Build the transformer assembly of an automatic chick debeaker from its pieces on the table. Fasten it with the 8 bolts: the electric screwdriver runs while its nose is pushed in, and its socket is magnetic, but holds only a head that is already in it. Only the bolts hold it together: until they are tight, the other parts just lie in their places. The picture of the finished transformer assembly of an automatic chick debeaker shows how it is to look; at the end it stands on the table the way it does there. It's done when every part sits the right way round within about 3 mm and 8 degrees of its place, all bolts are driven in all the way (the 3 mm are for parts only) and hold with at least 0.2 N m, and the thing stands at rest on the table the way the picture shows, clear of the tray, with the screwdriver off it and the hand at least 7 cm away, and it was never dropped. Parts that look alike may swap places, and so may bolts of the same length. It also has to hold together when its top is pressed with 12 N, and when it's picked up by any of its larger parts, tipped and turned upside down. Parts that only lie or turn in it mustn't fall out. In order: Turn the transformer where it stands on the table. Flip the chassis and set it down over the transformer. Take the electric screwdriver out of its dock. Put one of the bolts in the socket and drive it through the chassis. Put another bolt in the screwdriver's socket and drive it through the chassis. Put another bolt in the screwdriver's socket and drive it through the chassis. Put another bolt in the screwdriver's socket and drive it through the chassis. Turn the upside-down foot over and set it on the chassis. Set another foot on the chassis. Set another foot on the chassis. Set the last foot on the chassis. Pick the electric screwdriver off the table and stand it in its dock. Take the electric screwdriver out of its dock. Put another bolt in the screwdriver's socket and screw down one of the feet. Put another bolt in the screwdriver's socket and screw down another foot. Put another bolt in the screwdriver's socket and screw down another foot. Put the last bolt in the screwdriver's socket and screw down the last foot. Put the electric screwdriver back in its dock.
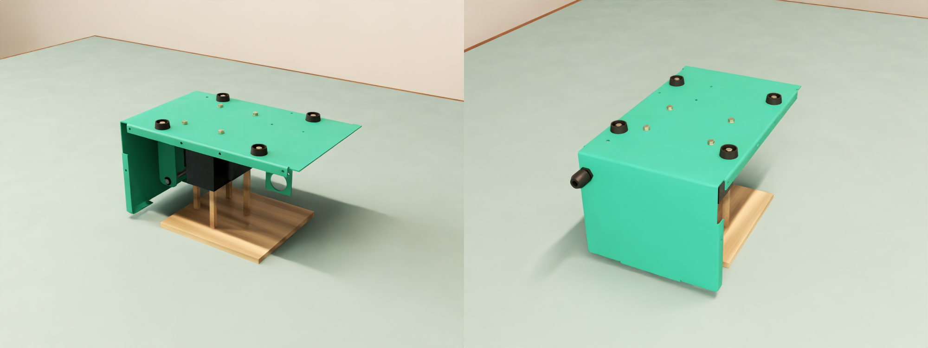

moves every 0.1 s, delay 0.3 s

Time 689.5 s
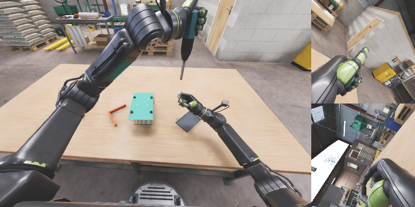C547 R528596346405469491490504599000t518539606i520551607m506544567r490541559l479540554e599616255 L543515346600504507507499400000t565404579i522463571m505465573r489466573l471452579e438563314 E502547

L498498499
hold
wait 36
R499498498500501499500 L499500499
R499498498500502499500 L499503499
R499499499500504499500 L499508499501499501500
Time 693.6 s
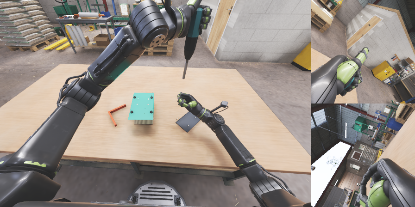C547 R528596346406466491489503599000t518539606i520551607m506544567r490541559l479540554e596618254 L545514346600505505505498400000t565404579i522463571m505465573r489466573l471452579e440561314 E502547

R499499499500506500500 L499512499501497501500
R499498498500508500500 L500517500500496501500e499512498
R499498498500510499500 L501522500500496501500
R499499499500510498500 L500524501500496501500
R499500499500509499500 L500526501500497501500e499518497
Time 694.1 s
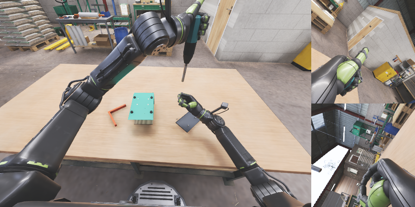C547 R528596347406467498497504600000t518539606i520551607m506544567r490541559l479540554e596619252 L545519347600505508508499400000t565404579i522463571m505465573r489466573l471452579e440564314 E502547

R499498499500507499500 L500523501500497501500
R499498499500505500500 L500520500500497501500
L500514499501498501500
Rt500503499 L499511499e498506498
L499506499500499501500
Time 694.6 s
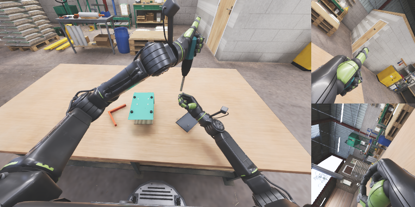C547 R528595347406469513513504599000t518539606i520551607m506544567r490541559l479540554e596620247 L546533348599506514515499401000t565404579i522463571m505465573r489466573l471452579e440574312 E502547

L499503499
hold
hold
hold
hold
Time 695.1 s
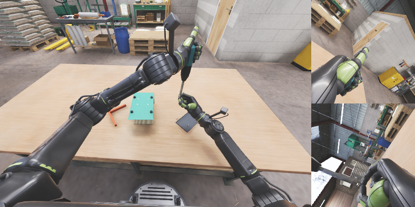C547 R528596347406469515514504599000t518539606i519551608m506544567r490541559l479540554e595621246 L546538349598506516516500401000t565404579i522463571m505465573r489466573l471452579e441578311 E502547

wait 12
L498500499
L498502498
R499498499 L498503498
L498503498
L498503499
L499502498
L499500498
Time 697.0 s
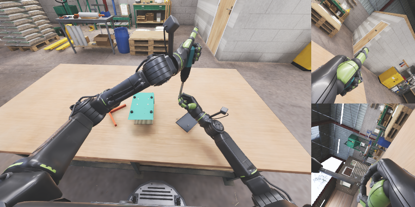C547 R528595347406469515514504599000t518539606i519551608m506544567r490541559l479540554e595621246 L546539349598506516517500401000t565404579i522463571m505465573r489466573l471452579e440579310 E502547

L499499498
L499499499
R499499499500500499500 L500499499
R499498499500500497500 L500499499
R500499498499500493500i500498499 L500499498
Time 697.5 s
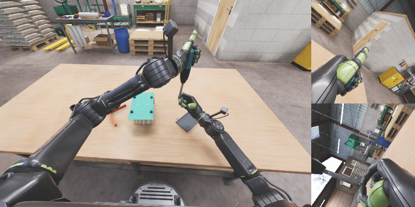C547 R528595347406469514514504599000t518539606i519551608m506544567r490541559l479540554e595621246 L546541348598506516516500401000t565404579i522463571m505465573r489466573l471452579e440581310 E502547

R501499498498500490500 L499501498
R499498499501500501500 L499498499
hold
R497500499500500503500
hold
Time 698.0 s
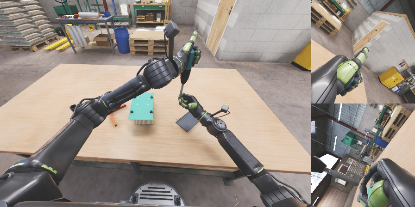C547 R528596347404478515514504599000t518540606i519550607m506544567r490541559l479540554e602615248 L546542348598506516516500401000t565404579i522463571m505465573r489466573l471452579e440581310 E502547

L499498498
hold
L499497498
L498492499
L498487499
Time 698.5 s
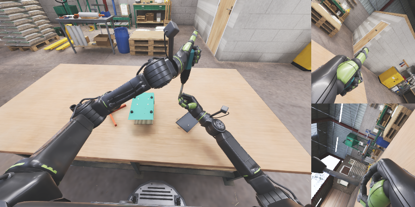C547 R528596347405473515514504599000t518540606i519550607m506544567r490541559l479540554e598619247 L546541349598506516516500401000t565404579i522463571m505465573r489466573l471452579e440581310 E502547

L499486498
L499487498
hold
L498496499
hold
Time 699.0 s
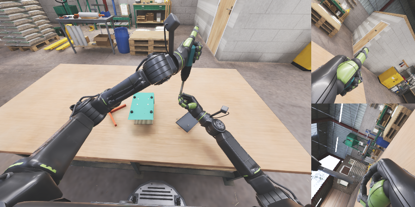C547 R528596347405473515514504599000t518540606i519550607m506544567r490541559l479540554e598619247 L546537348598506516516500401000t565404579i522463571m505465573r489466573l471452579e441579311 E502547

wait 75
L499496499
L499494499
L495491499
L489489499
L479488499e482492501
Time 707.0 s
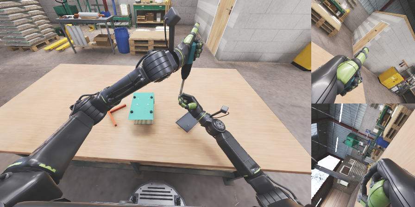C547 R528596347405473515514504599000t518540606i519550607m506544567r490541559l479540554e598619247 L546535349598506516516500401000t565404579i522463571m505465573r489466573l471452579e441577311 E502547

L470489499500501501500
L461491499e464495495
L454494499500501501500
L451496499e453499487
L451498499500501501500
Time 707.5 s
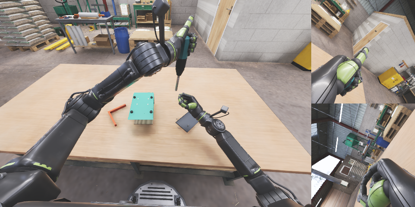C547 R528596347405473515514504599000t518540606i519550607m506544567r490541559l479540554e598619247 L538531349599506516516500401000t565404579i522463571m505465573r489466573l471452579e435575311 E502547

L455497499500502501500m500497493
L461497499e462497483
L472497499
L481498499
L491498498r500499494
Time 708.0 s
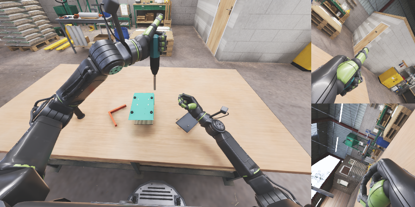C547 R528596347405473515514504599000t518540606i519550607m506544567r490541559l479540554e598619247 L513530349599506515515500401000t565404579i522463571m505465573r489466573l471452579e412575304 E502547

hold
L500499499
hold
hold
hold
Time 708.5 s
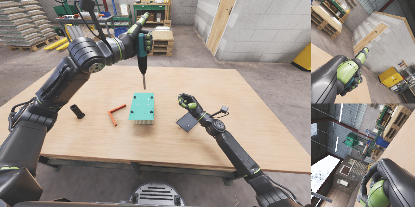C547 R528596347405473515514504599000t518540606i519550607m506544567r490541559l479540554e598619247 L504529349599506514514500401000t565404579i522463571m505465573r489466572l471452579e403574299 E502547

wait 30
R500500499501498499500 Le498498499
R500501498501495497500e506495506
R501502499501492495500
R502504499501490493500
R502504499502487492500
R502506498502485491500
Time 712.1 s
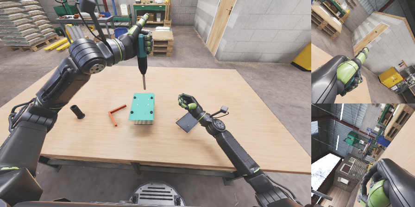C547 R528597347404475511511503599000t518540606i519550607m506544567r490541559l479540554e599618248 L504530349599506514514500401000t565404579i522463571m505465572r489466572l471452579e403574299 E502547

R501506498502485490500
R501505499502485489500
R501506499503484489500
R501506499504484490500
R500506499504484491500
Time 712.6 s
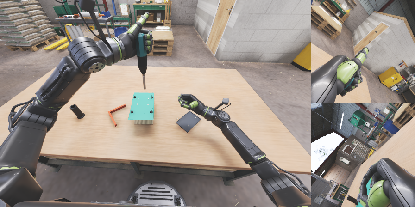C547 R529600346401489487487500599000t518540606i519550607m506544567r490541559l479540554e604611257 L504529349599506514514500401000t565404579i522463571m505465572r489466572l471452579e403574299 E502547

R501506499504485491500
R501506499505485491500
R500506499506484491500
R500506498506484491500
R500505498506484491500
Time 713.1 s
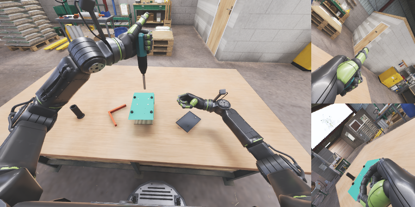C547 R530605345409509458458499591000t518540606i519550607m506544567r490541559l479540554e603605270 L504529349599506514514500401000t565404579i522463571m505465572r489466572l471452579e403574299 E502547

R500505498507485491500
R500506498507485492500
R499507498507485493500
R499506499508484493500
R500506498509484494500
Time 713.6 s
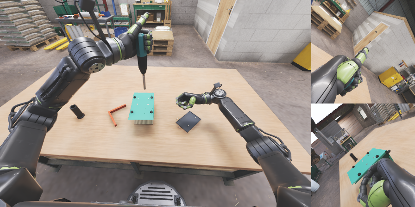C547 R531609344428528436433498574000t518540606i519550607m506544567r490541559l479540554e597598283 L504529349599506514514500401000t565404579i522463571m505465572r489466572l471452579e403574299 E502547

R500506498509484494500
R500506497509485494500
R499506497510485495500
R499507497510484496500
R500506497509484496500
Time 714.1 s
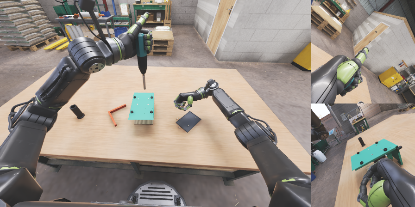C547 R532615343454546424414498551000t518540606i519550607m506544567r490541559l479540554e587591294 L504529349599506514514500401000t565404579i522463571m505465572r489466572l471452579e403574299 E502547

R500506497510484497500
R500506497510485498500
R500507496510485498500
R500507495511484499500
R500507496511484499500
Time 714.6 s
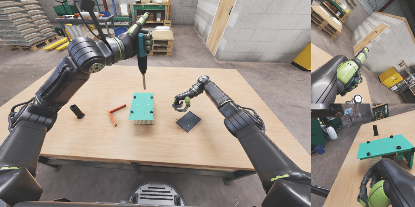C547 R533619342480562424403498524000t518540606i519550607m506544567r490541559l479540554e577584302 L504529348599506514514500401000t565404579i522463571m505465572r489466572l471452579e403574299 E502547

R500507496510485500500
R500507495510485500500
R500507495511484501500e497497502
R501508495510484502500
R501507496510485503500e500497501
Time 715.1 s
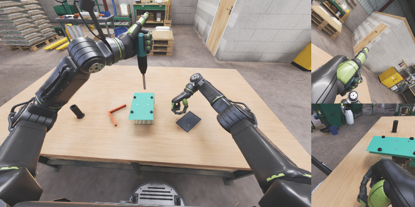C547 R534624341502576435400498494000t518540606i519550607m506544567r490541559l479540554e571581304 L504529348599506514514500401000t565404579i522463571m505465572r489466572l471452579e403574299 E502547

R500507495510485503500
R501507495509485504500
R502508495509485505500
R502508495509485505500e505500499
R502508495509485505500
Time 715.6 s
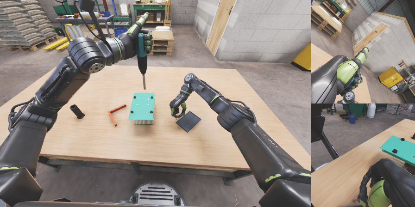C547 R534630340516587454406498465000t518540606i519550607m506544567r490541559l479540554e572581304 L504529348599506514514500401000t565404579i522463571m505465572r489466572l471452579e403574299 E502547

R502508496509485505500
R502508496508485506500
R502508495507484507500
R502508495507484508500
R502508496507485508500
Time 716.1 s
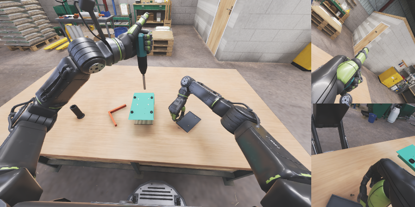C547 R535635339518595475421498439000t518540606i519550607m506544567r490541559l479540554e575582303 L504530348599506514514500401000t565404579i522463571m505465572r489466572l471452579e403574299 E502547

R502508497506485508500
R502508496506485508500
R502507496505487507500
R502506496504489505500
R502504497503492504500
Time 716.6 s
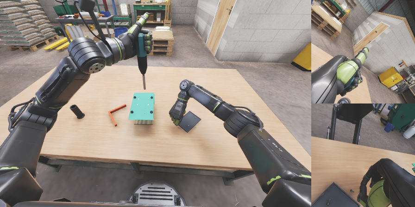C547 R536640338508599491442498418000t518540606i519550607m506544567r490541559l479540554e578585301 L504530349599506514514500401000t565404579i522463571m505465572r489466572l471452579e403574299 E502547

R501502498502495503500
hold
hold
R500499499501500500500
hold
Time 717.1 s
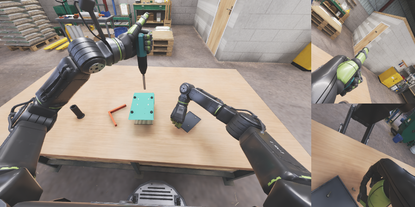C547 R536644338500600499459499409000t518540606i519550607m506544567r490541559l479540554e580587299 L504530349599506514514500401000t565404579i522463571m505465572r489466572l471452579e403574299 E502547

R501499499500500500500
hold
hold
hold
hold
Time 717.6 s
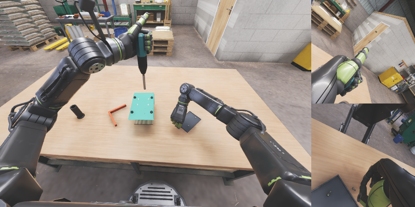C547 R536644338499600500459500409000t518540606i519550607m506544567r490541559l479540554e581587299 L504530349599506514514500401000t565404579i522463571m505465572r489466572l471452579e403574299 E502547

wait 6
R500500498
R500504498500502500500
R501508498500503500500
R501511499500503500500
R501513499500504500500
R500512498
R500509498501502500500
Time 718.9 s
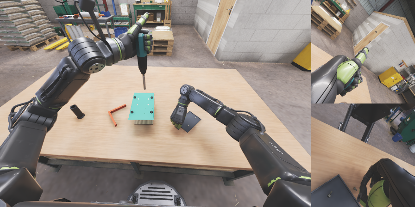C547 R536647337500600500456499410000t518540606i519550607m506544567r490541559l479540554e581588299 L504530349599506514514500401000t565404579i522463571m505465572r489466572l471452579e403574299 E502547

R500505499
hold
hold
hold
hold
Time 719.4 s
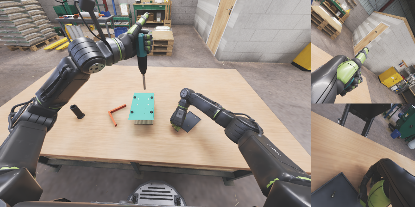C547 R536652337500600500453500412000t518540606i519550607m506544567r490541559l479540554e580590298 L504530349599506514514500401000t565404579i522463571m505465572r489466572l471452579e403574299 E502547

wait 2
R501500499
R501502499
R500502499
hold
R500500499
hold
R500500498
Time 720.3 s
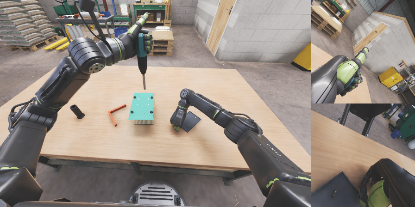C547 R536653338500600500453500412000t518540606i519550607m506544567r490541559l479540554e580591298 L504530349599506514514500401000t565404579i522463571m505465572r489466572l471452579e403574299 E502547

R499500496
R498499494
R498499494
R498500494
R498500494
R498499495
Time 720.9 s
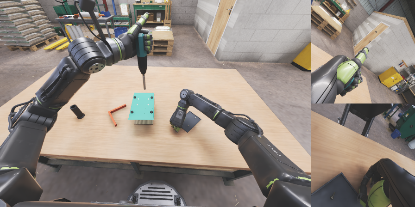C547 R536653336500600500453500412000t518540606i519550607m506544567r490541559l479540554e580591297 L504530349599506514514500401000t565404579i522463571m505465572r489466572l471452579e403574299 E502547

R498499495
R498499495
R498500494
R498500495
hold
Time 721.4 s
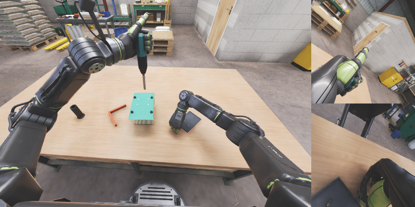C547 R534653334500600500453500412000t518540606i519550607m506544567r490541559l479540554e582592296 L504530349599506514514500401000t565404579i522463571m505465572r489466572l471452579e403574299 E502547

hold
hold
hold
Re489520492
Le498498500
hold
